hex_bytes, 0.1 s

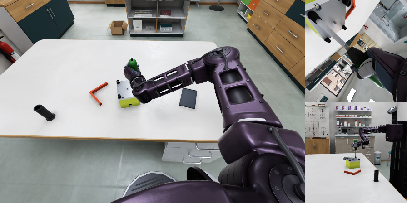R -77 389 486, 28 9 96, -96 11 27, 0, tips 13 35 101, 18 37 104, 4 31 102, -10 38 102, -24 40 91. Base. Head -18 54. Camera 1392, 0 81 59, 100 0 0

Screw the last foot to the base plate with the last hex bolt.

7FF7F97F9800800800FFF800800800800800800800800800800800800800800800800800800800800
